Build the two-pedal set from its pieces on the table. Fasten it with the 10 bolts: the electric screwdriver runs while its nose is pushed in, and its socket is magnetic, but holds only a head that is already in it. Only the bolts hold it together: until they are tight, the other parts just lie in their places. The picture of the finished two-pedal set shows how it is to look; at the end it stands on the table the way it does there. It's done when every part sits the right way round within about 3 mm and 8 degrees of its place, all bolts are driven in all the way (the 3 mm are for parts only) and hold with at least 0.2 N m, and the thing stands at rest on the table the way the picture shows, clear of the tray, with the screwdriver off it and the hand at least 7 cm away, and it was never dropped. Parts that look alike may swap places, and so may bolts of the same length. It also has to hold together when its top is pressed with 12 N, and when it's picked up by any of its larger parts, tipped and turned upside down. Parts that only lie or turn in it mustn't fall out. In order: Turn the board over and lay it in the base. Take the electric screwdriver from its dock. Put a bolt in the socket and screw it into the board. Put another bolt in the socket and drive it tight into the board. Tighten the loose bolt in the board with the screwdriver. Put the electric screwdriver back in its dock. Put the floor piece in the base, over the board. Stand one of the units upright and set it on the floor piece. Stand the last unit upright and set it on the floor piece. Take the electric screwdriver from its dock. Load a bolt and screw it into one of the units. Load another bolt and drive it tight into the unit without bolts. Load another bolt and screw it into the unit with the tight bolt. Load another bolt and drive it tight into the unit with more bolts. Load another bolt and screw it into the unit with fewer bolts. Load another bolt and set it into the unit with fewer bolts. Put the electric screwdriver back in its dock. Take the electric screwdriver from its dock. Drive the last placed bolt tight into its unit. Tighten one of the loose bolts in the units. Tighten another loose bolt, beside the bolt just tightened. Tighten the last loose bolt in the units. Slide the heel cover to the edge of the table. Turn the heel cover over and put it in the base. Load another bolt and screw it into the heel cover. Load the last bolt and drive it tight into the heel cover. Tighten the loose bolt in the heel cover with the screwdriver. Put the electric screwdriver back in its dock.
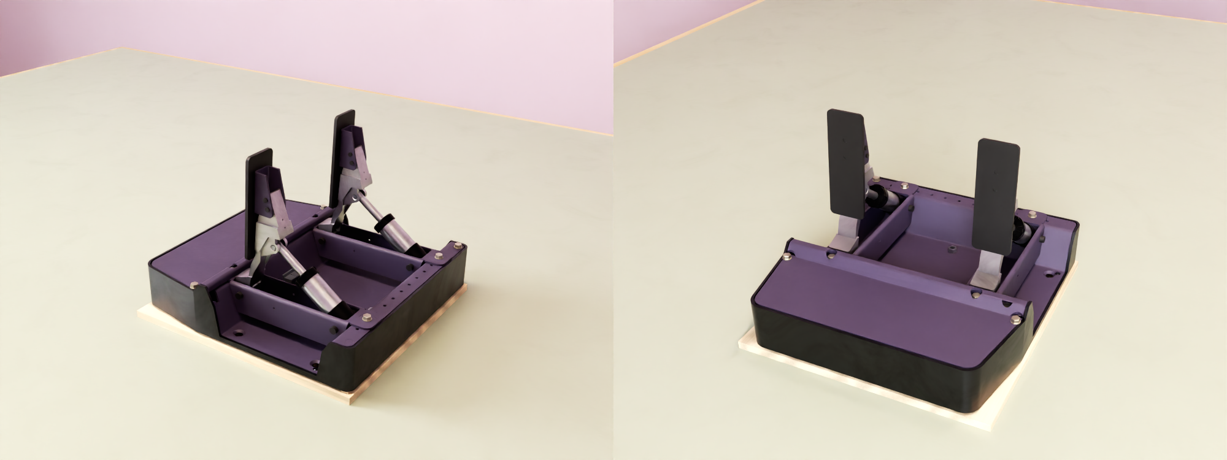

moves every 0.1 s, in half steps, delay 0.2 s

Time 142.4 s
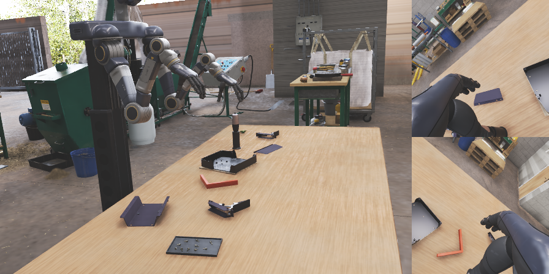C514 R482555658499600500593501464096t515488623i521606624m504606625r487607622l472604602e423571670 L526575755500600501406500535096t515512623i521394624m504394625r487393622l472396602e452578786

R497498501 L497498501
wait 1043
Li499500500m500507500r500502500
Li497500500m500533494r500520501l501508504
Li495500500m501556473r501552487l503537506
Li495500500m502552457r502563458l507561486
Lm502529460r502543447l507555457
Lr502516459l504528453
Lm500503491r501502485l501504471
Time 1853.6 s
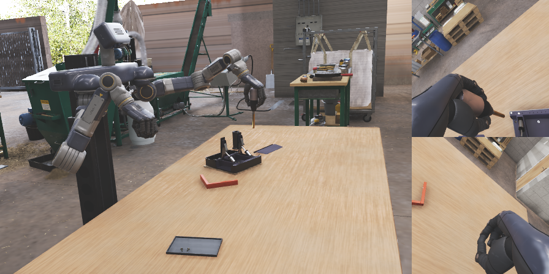C514 R443583592499600501593501464000t516544606i519550607m506543571r490541563l479539558e376592580 L552577700495600501409495541027t515474624i524432625m507432625r490457556l478458551e490550772

L506564494499510497500
L501558498e497530503
L498550499501502498500
L497536501
L497520501
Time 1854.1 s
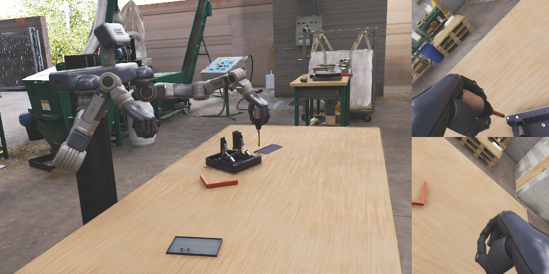C514 R443583592499600501593501464000t516544606i519550607m506543571r490541563l479539558e376593580 L556598698498600501414498552027t515474624i524432625m507432625r490457556l478458551e489565772

L497508501
hold
hold
hold
hold
hold
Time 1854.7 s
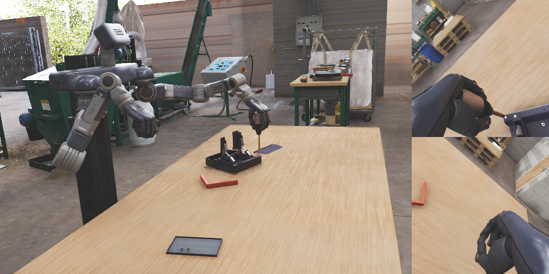C514 R443583592499600501593501464000t516544606i519550607m506543571r490541563l479539558e376592580 L556601698498600501414498552027t515474624i524432626m506432625r490457556l478458551e489567773

hold
hold
hold
hold
hold
hold
hold
hold
hold
hold
hold
hold
hold
hold
hold
hold
hold
hold
hold
hold
Li498510498
hold
hold
Lt501480494
hold
hold
hold
hold
hold
hold
hold
hold
hold
hold
hold
hold
hold
hold
hold
hold
hold
hold
hold
hold
hold
hold
hold
hold
hold
hold
Lt502479494
hold
hold
hold
hold
hold
hold
hold
hold
hold
hold
hold
hold
hold
hold
hold
hold
hold
hold
hold
hold
hold
hold
hold
Lm500508497
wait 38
Lt503479493
hold
hold
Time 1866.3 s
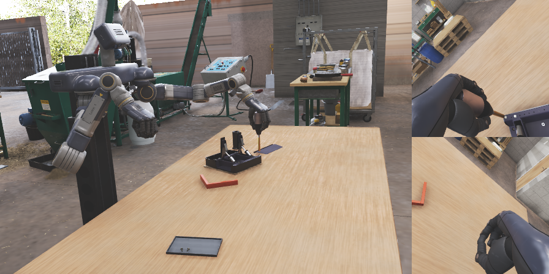C514 R443583592499600501593501464000t516544606i519550607m506543571r490541563l479539558e376592580 L556601698498600501414498552027t514474624i524432626m507431625r490457556l478458551e489567773

hold
hold
hold
hold
hold
hold
hold
hold
Lt502480494
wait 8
Lt501479494
hold
hold
hold
hold
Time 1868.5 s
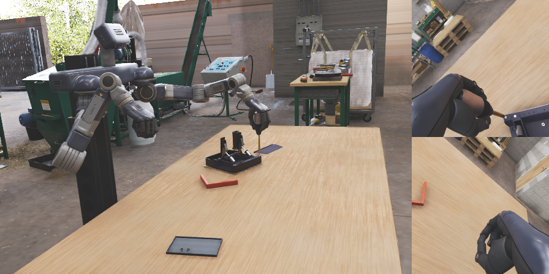C514 R443583592499600501593501464000t516544606i519550607m506543571r490541563l479539558e376592580 L556601698498600501414498552027t514474624i524432626m507432625r490456556l478458551e489567773

hold
hold
hold
hold
hold
hold
hold
hold
hold
hold
Lt502479494
hold
hold
hold
hold
hold
hold
hold
hold
hold
Lm499508498
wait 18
L499504502
L499510504
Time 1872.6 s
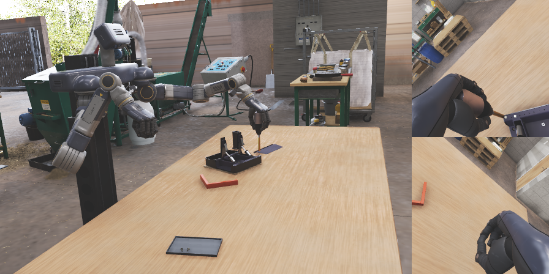C514 R443583592499600501593501464000t516544606i519550607m506543571r490541563l479539558e376592580 L556601698498600501414498552027t514474624i524432626m506432625r490456556l478458551e489567773

L499512504
L499510502
L498508499
L498506499
L497502501
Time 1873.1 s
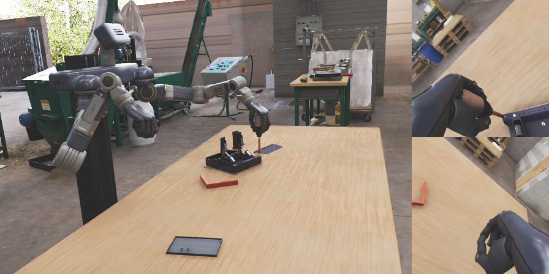C514 R443583592499600501593501464000t516544606i519550607m506543571r490541563l479539558e376592580 L556605698498600501414498552027t514474624i524432626m506432626r490456556l478458551e488569773

L497500503
hold
Lt501480494
hold
hold
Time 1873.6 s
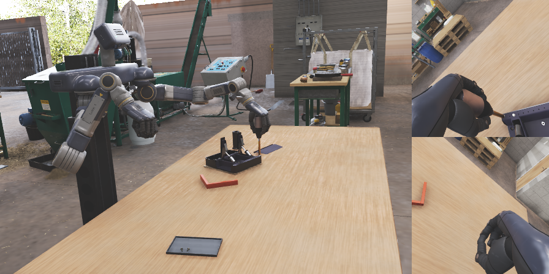C514 R443583592499600501593501464000t516544606i519550607m506543571r490541563l479539558e376592580 L556606698498600501414498552027t514474624i524432626m506432626r490456556l478458551e488570773

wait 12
Lm501508497
L498496499
hold
L498496499
hold
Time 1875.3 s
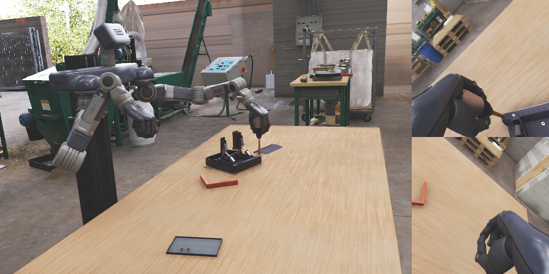C514 R443583592499600501593501464000t516544606i519550607m506543571r490541563l479539558e376592580 L556606698498600501414498552027t514474624i524432626m507432625r490456556l478458551e488570773

Li498510497
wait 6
Lt502479494
hold
hold
Lm499508497
hold
hold
hold
hold
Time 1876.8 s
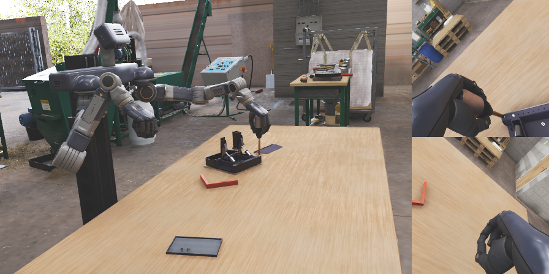C514 R443583592499600501593501464000t516544606i519550607m506543571r490541563l479539558e376592580 L556606698498600501414498552027t514474624i523432626m506432625r490456556l478458551e488570773

L497500501t504468488i498516495m500514495r499501500
L497506501t505463484i498519493m500516493
L500508500t505462483i498520493m500518493
L499508502
L497510501i497519494r500499500
L497510501
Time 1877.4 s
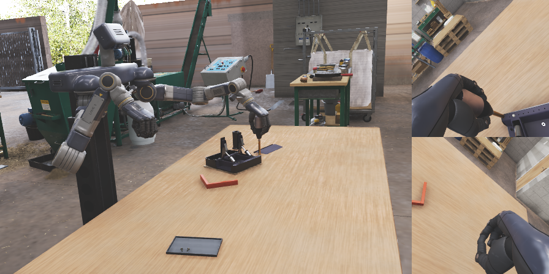C514 R443583592499600501593501464000t516544606i519550607m506543571r490541563l479539558e376592580 L556607698499600501414498552026t514474624i525433625m507432625r489457556l478458551e488570772

L497510501
L497510501
L498510499
L497510501
L497512501e497500501
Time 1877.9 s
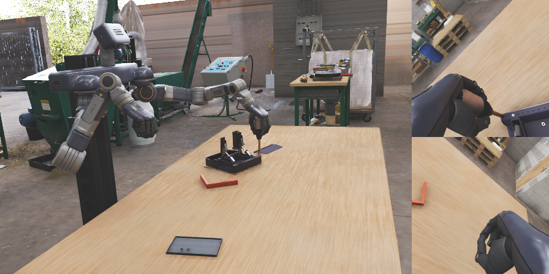C514 R443583592499600501593501464000t516544606i519550607m506543571r490541563l479539558e376593580 L556608698499600501414498552026t514474624i525433625m507432625r490457556l478458551e488571772

L497512501
L497512501
Lt506462483
L499512502
hold
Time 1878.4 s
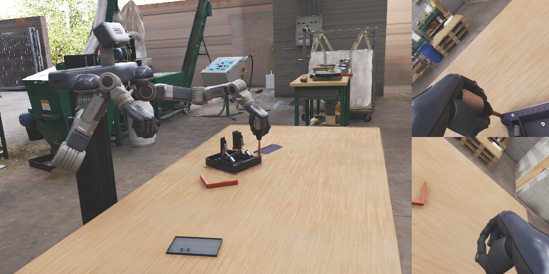C514 R443583592499600501593501464000t516544606i519550607m506543571r490541563l479539558e376592580 L556608698499600501414498552026t514474624i525433625m507432625r490457556l478458551e488570773

hold
hold
hold
L497510501
Lt507462483
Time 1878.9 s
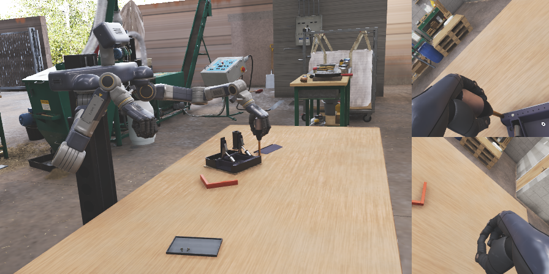C514 R443583592499600501593501464000t516544606i519550607m506543571r490541563l479539558e376592580 L556608698499600501414498552026t514474624i525433625m507432625r490457556l478458551e488571772

hold
hold
Lt502461483i497520493m499515494
Lt494462484i497521493m500512495
Lt491462484
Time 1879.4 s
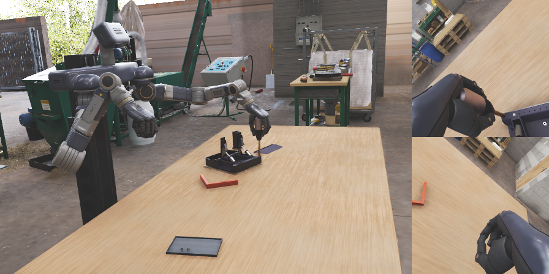C514 R443583592499600501593501464000t516544606i519550607m506543571r490541563l479539558e376592580 L556608698499600502414498551024t526474624i524432626m506436625r490457556l478458551e488571773

Li497520493
Lt498462483m500515493
hold
hold
hold
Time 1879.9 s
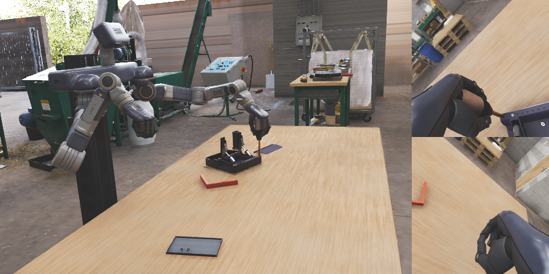C514 R443583592499600501593501464000t516544606i519550607m506543571r490541563l479539558e376592580 L556608697499600501414498552026t515474624i524433625m505433625r490457556l478458551e488571772

Lm501516494
hold
hold
Lt501465487i498517495m500514495
L497506501t501469489i498514496m500512496
L497504501t500472490i498513496m500511496
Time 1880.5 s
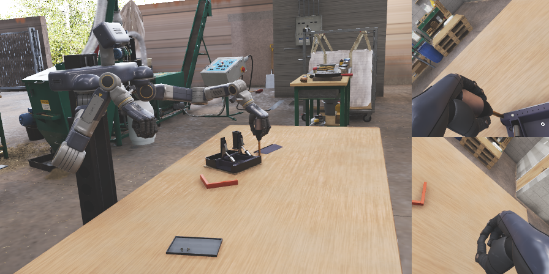C514 R443583592499600501593501464000t516544606i519550607m506543571r490541563l479539558e376592580 L556608698499600501414498552026t514474624i524434625m506433625r490457556l478458551e488571772

L499500502t501473491i497512497m500510497
L499498504t500483496i498507498m500506498
Lt500497500i500501500m500501500
Lt500501500i501499500m500499500
Lt500502500i500498500m500498500
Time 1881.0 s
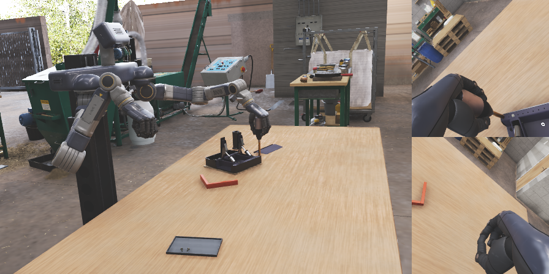C514 R443583592499600501593501464000t516544606i519550607m506543571r490541563l479539558e376592580 L556607698498600501414498552027t513475624i524433626m506432625r490456556l478458551e488570773

Lt500503500i500496500m500496500
hold
L497502501t501498500i499506500m500505500r500503510l501503509
Li499507500m500505500
Li499507500m500506500
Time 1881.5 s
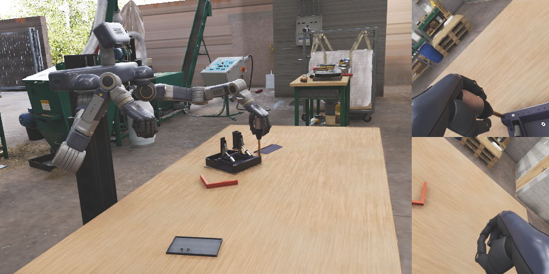C514 R443583592499600501593501464000t516544606i519550607m506543571r490541563l479539558e376592580 L556608698499600501414498552035t513479625i525429626m506428626r490457556l478458551e488570773

L497500501t501495499i499503499m500501499
Lt502487497i499506498m500504498r500500499l500499499
Lt502479495i499509497m500507497r500500497l501500497
Lt502478494i498511497m500509497
Lt502478494r500500497l501500497
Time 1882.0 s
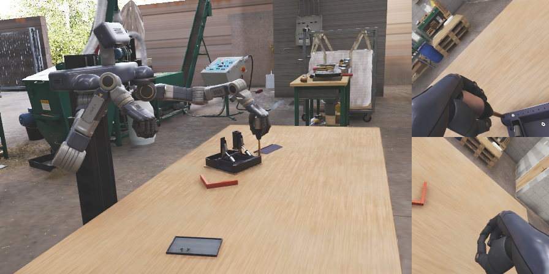C514 R443583592499600501593501464000t516544606i519550607m506543571r490541563l479539558e376592580 L556608698498600501414498552029t514477624i524434626m506432625r490460566l479461559e488570773

Li498511497r500500497
Ll500500497
L499496502r500500497l500500498
L499490502l500500498
L498480499r500499497l500499498
L498464499501500498500m499509497
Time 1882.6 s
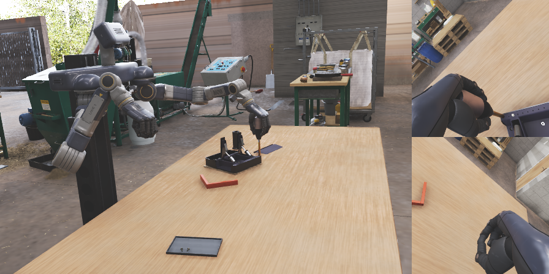C514 R443583592499600501593501464000t516544606i519550607m506543571r490541563l479539558e376592580 L556608698498600501414498552027t514476624i524434626m507433625r490460560l479461554e488570773

L496456501r500499498
L496464501r500499498l500499499
L497476501
L499488502r500499498l500499499
L497494501r500499499l500499499
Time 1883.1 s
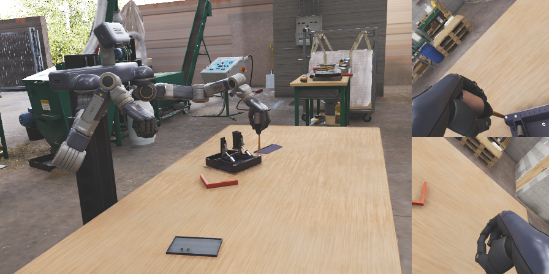C514 R443583592499600501593501464000t516544606i519550607m506543571r490541563l479539558e376592580 L556600698499600501414498552027t514476624i524434626m506433625r490459558l479460552e489567772

hold
Lr500499499
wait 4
Lt501479494
hold
hold
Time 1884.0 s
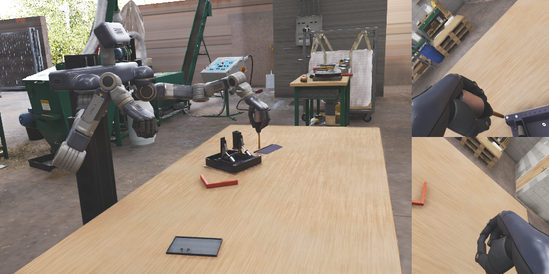C514 R443583592499600501593501464000t516544606i519550607m506543571r490541563l479539558e376592580 L556599698499600502414498552027t514476624i524434626m506433625r490457556l478458551e489566772

hold
hold
hold
hold
hold
hold
hold
hold
hold
hold
hold
hold
hold
hold
hold
hold
hold
hold
hold
hold
hold
hold
hold
hold
hold
hold
hold
hold
hold
hold
hold
hold
Lm500508497
hold
hold
hold
hold
hold
Li498512496
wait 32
L487496494
L469492479498500499500e500494500
L464498475
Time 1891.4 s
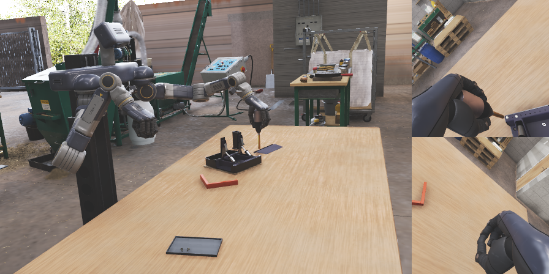C514 R443583592499600501593501464000t516544606i519550607m506543571r490541563l479539558e376592580 L556599698499600502414498552027t513476624i524434626m506433625r490457556l478458551e489566772

L475508485
L487512494499500502500
L496504499
hold
hold
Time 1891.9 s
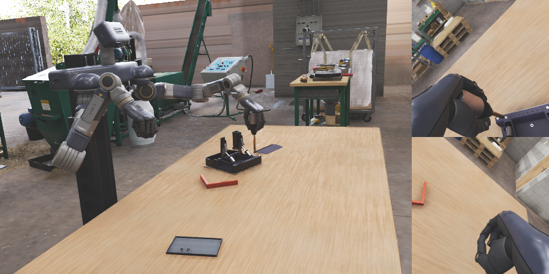C514 R443583592499600501593501464000t516544606i519550607m506543571r490541563l479539558e375592581 L550601693498600501414498552027t513476624i524434626m506433625r490457556l478458551e489567772

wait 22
Lt503479494
hold
hold
Lt502479494
hold
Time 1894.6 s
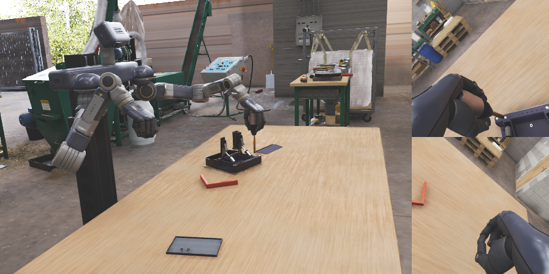C514 R443583592499600501593501464000t516544606i519550607m506543571r490541563l479539558e375592581 L550601693498600501414498552027t514476624i524434626m506433625r490457556l478458551e489567772

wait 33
Lt501479494
hold
hold
Lt502479494i499511497
hold
hold
hold
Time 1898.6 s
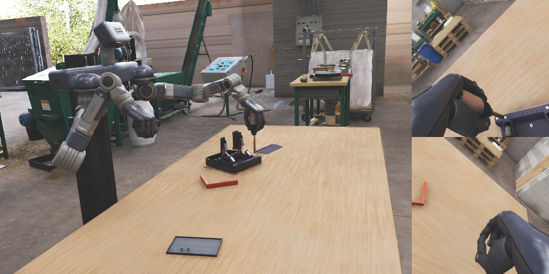C514 R443583592499600501593501464000t516544606i519550607m506543571r490541563l479539558e375592581 L550601693498600501414498552027t513476624i525434626m506433625r490457556l478458551e489567772

hold
hold
hold
hold
hold
Lt503479494
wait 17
Li497512496
hold
hold
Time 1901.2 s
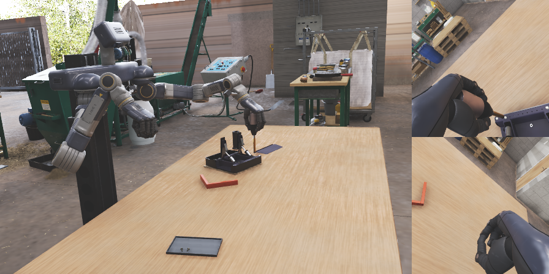C514 R443583592499600501593501464000t516544606i519550607m506543571r490541563l479539558e375592581 L550601693498600501414498552027t514476624i525434626m506433625r490457556l478458551e489567772

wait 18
Lt502479494
hold
hold
hold
Li499511497
hold
hold
Lm500508498
hold
